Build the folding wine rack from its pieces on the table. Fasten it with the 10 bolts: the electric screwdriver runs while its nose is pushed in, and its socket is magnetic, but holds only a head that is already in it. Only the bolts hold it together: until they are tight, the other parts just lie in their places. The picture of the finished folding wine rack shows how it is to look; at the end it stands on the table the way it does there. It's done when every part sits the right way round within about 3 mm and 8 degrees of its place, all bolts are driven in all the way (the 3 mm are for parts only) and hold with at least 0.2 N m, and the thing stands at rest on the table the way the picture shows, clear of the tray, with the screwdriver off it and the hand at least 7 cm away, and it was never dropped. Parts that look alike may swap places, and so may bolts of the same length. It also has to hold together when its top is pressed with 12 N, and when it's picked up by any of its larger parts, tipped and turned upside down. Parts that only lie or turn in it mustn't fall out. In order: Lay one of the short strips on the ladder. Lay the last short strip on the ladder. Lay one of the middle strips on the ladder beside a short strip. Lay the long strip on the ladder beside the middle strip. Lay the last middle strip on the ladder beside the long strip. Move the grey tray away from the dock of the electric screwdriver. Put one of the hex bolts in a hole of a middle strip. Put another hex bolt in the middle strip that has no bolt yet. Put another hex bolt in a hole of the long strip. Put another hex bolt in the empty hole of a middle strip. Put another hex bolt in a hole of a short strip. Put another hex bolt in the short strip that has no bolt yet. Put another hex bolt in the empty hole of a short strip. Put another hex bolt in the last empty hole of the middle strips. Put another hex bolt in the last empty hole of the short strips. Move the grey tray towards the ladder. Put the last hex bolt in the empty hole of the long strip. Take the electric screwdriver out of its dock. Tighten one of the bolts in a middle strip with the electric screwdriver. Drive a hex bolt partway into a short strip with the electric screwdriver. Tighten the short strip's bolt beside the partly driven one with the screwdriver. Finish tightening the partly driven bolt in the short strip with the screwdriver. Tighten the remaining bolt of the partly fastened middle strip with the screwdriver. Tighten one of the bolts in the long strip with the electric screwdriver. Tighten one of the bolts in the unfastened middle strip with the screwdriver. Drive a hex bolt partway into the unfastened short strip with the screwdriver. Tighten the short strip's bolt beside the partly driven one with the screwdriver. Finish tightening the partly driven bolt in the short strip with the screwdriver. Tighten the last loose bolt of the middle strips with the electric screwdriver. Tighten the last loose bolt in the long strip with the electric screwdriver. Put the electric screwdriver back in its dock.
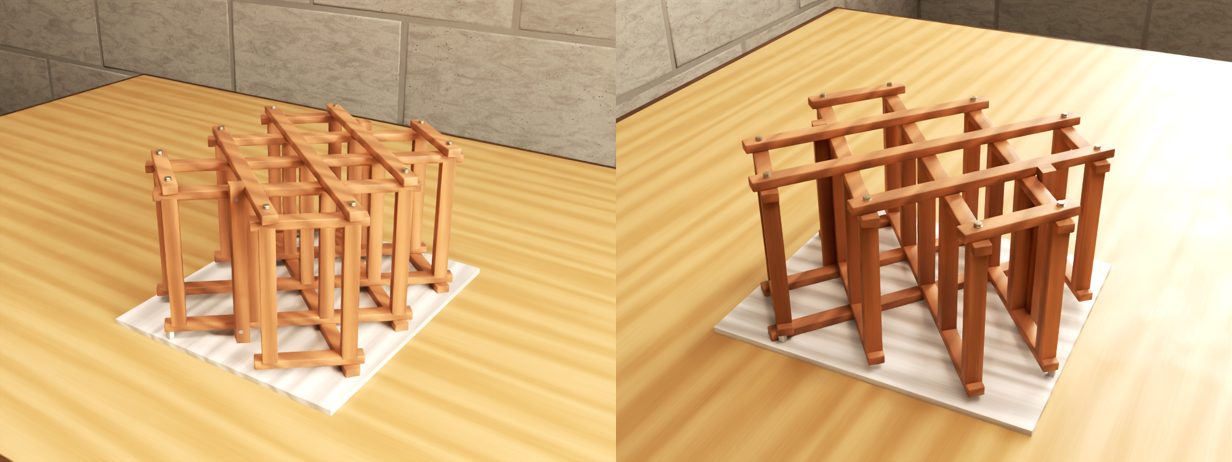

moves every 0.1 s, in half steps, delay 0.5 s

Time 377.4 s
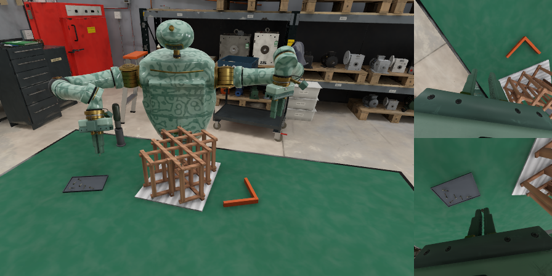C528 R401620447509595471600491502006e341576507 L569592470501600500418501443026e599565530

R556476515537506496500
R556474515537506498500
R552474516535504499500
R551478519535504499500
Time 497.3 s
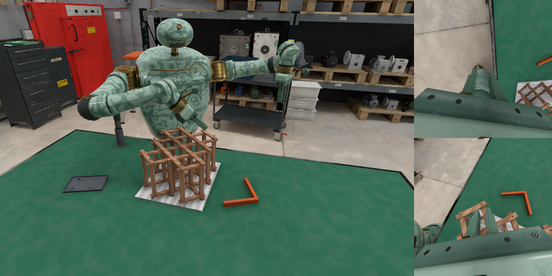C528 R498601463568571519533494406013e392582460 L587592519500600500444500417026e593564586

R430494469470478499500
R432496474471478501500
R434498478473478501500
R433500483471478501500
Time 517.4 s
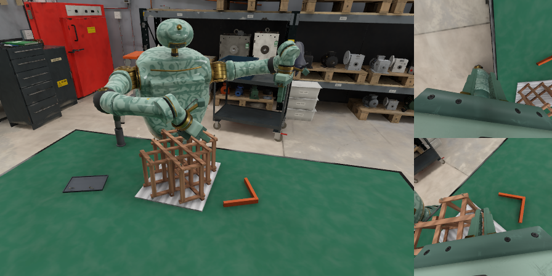C528 R501606444557570543560501420006e409574459 L587592519501600500444501417026e593564586

hold
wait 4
R498502501
R499506503
R499508503
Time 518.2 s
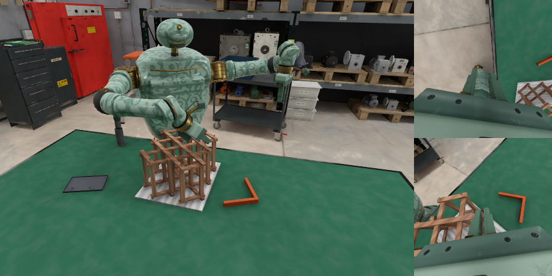C528 R502607444557570543560500420006e409575459 L587592519500600500444501417026e593564586

R501508502
R501508502
R498508501
R498508501
R498508501
R499508503
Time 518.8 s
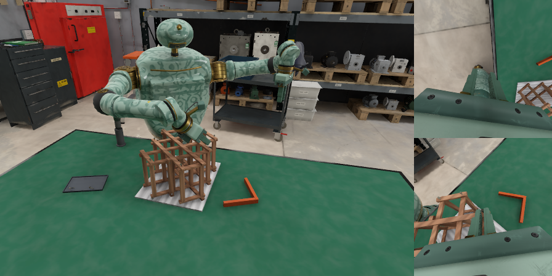C528 R501608445557570543560500420006e409576459 L587592519500600500444501417026e593564586

R499506503
R499504503
R501502502
R500502500
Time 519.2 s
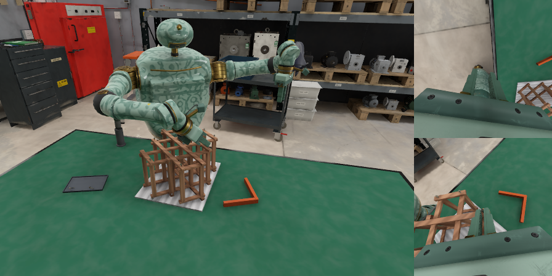C528 R501610445557570543560500420006e408577459 L587592519500600500444501417026e593564586

hold
R500500500
R502500499
hold
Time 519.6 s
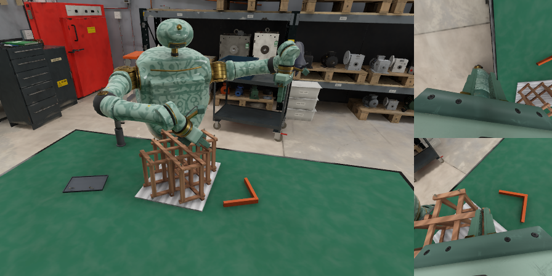C528 R501612445557570543560500420006e408577459 L587592519500600500444501417026e593564586

R501500502
R499500503
R497500503
hold
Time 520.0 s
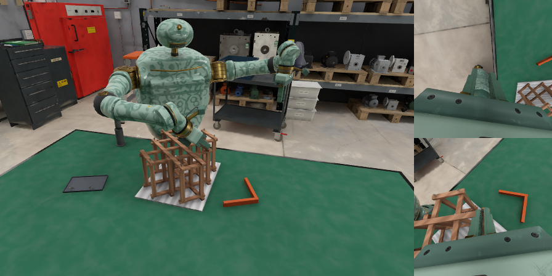C528 R502612445557570543560500420006e409578459 L587592519500600500444501417026e593564586

R498500501
hold
R501500502
hold
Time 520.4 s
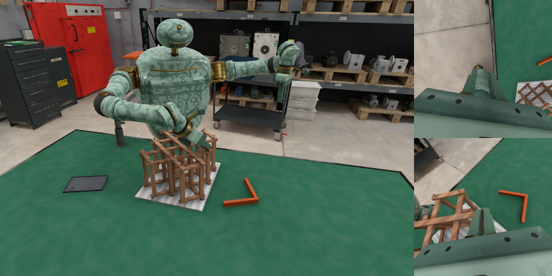C528 R501612445557570543560500420006e408578459 L587592519500600500444501417026e593564586

R501500502
hold
hold
hold
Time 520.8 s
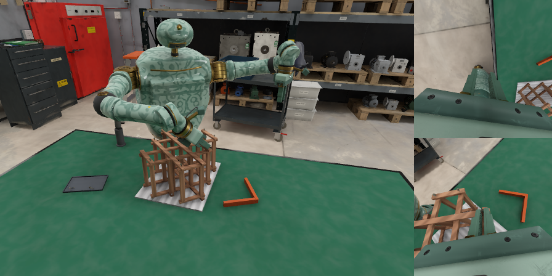C528 R501613445557570543560500420006e408578459 L587592519500600500444501417026e593564586

hold
hold
R498498501500500500514
R498498501500500500507
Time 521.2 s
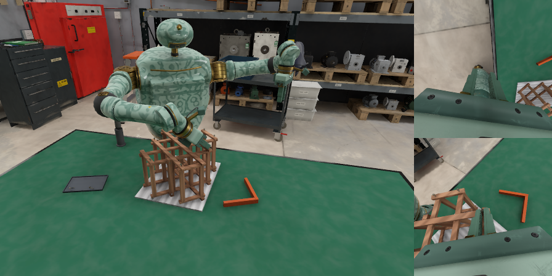C528 R502613445557570543560500420006e408578459 L587592519500600500444501417026e593564586

hold
R501500502
hold
hold
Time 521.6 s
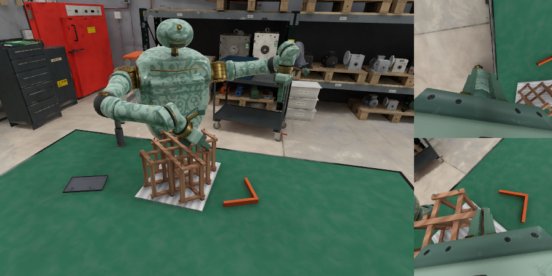C528 R501613445557570543560500420010e408578459 L587592519500600500444501417026e593564586

hold
hold
hold
hold
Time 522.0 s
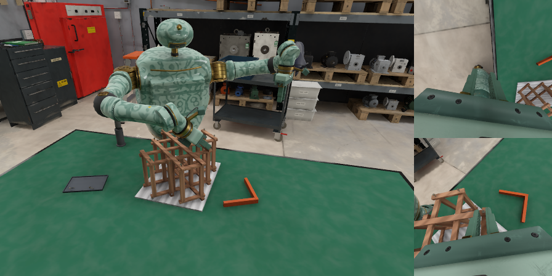C528 R502613445557570543560500420013e408578459 L587592519500600500444501417026e593564586

hold
hold
hold
hold
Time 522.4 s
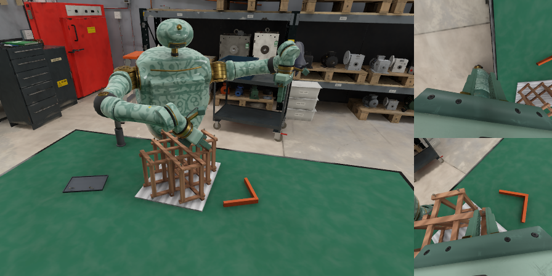C528 R502613445557570543560500420013e408578459 L587592519500600500444501417026e593564586

hold
hold
hold
hold
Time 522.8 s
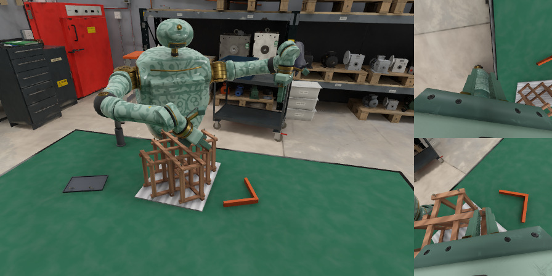C528 R502613445557570543560500420013e408578459 L587592519500600500444501417026e593564586

hold
hold
hold
hold
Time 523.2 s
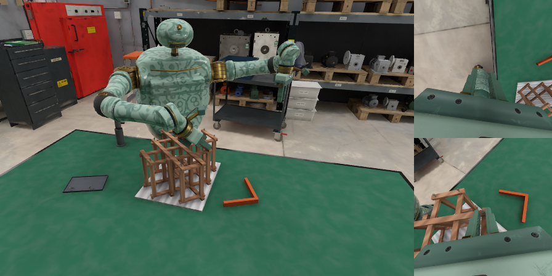C528 R502613445557570543560500420013e408578459 L587592519500600500444501417026e593564586

hold
hold
hold
hold
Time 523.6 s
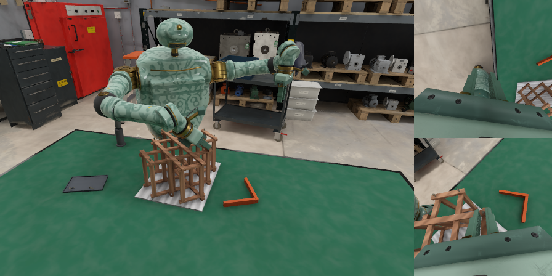C528 R502613445557570543560500420013e408578459 L587592519500600500444501417026e593564586

hold
hold
hold
hold
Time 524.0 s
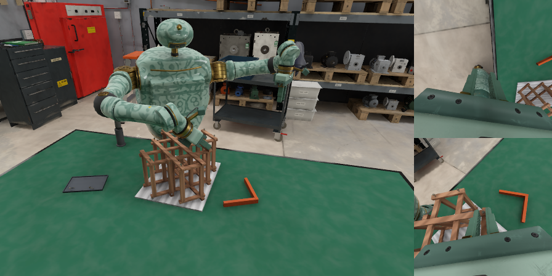C528 R502613445557570543560500420013e408578459 L587592519500600500444501417026e593564586

hold
hold
hold
hold
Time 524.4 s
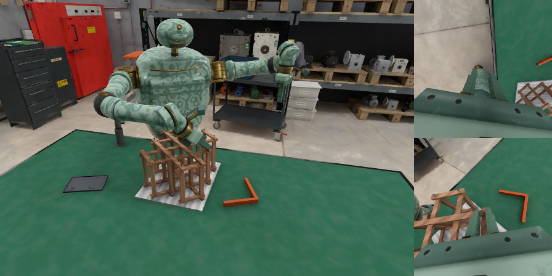C528 R502613445557570543560500420013e408578459 L587592519500600500444501417026e593564586

hold
hold
hold
hold
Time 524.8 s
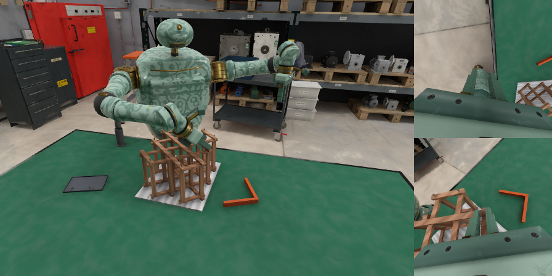C528 R502613445557570543560500420013e408578459 L587592519500600500444501417026e593564586

hold
hold
hold
hold
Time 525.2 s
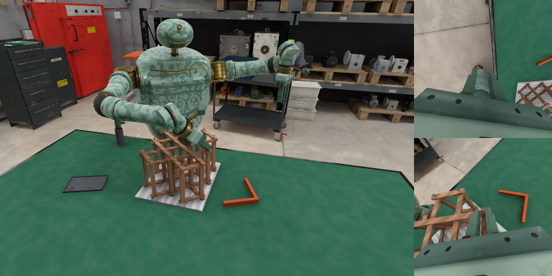C528 R502613445557570543560500420013e408578459 L587592519500600500444501417026e593564586

hold
hold
hold
hold
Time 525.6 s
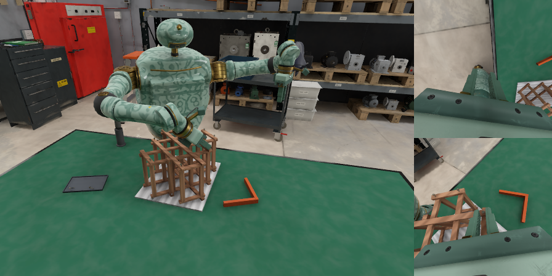C528 R502613445557570543560500420013e408578459 L587592519500600500444501417026e593564586

hold
hold
hold
hold
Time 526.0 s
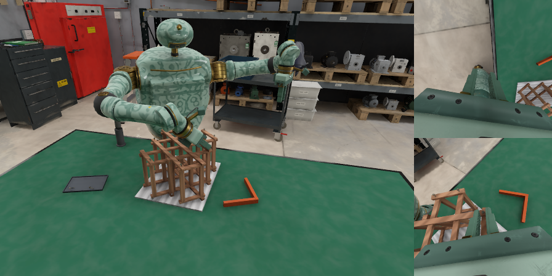C528 R502613445557570543560500420013e408578459 L587592519500600500444501417026e593564586

hold
hold
hold
hold
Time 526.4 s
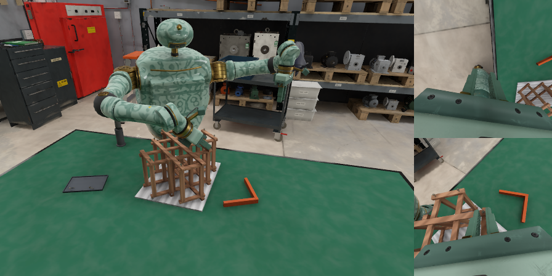C528 R502613445557570543560500420013e408578459 L587592519500600500444501417026e593564586

hold
hold
hold
hold
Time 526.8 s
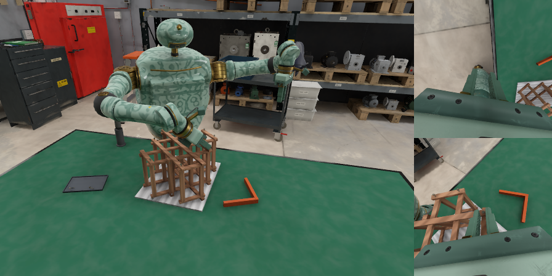C528 R502613445557570543560500420013e408578459 L587592519500600500444501417026e593564586

hold
hold
hold
hold
